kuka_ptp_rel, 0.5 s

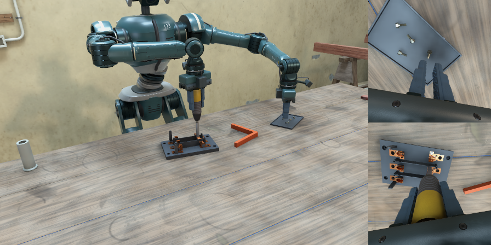R joints 91 11 -91 82 -89 90 -119, 471 12 164, 0 0 -100, -18 98 0, 35. L joints 66 59 -76 76 -100 81 72, 502 419 46, 0 0 -100, 82 -58 0, 13. Torso joints 356. Base. Camera 1364 -434 529, -84 37 -40, 43 90 -6

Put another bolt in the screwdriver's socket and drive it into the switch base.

R: PTP_REL {A1 -0.07, A2 -0.05, A3 -0.05, A4 -0.13, A5 -0.06, A6 -0.07, A7 -0.07}
R: GRIP(20.2)
L: PTP_REL {A1 0.00, A2 0.07, A3 0.01, A4 0.12, A5 0.01, A6 0.03, A7 0.05}
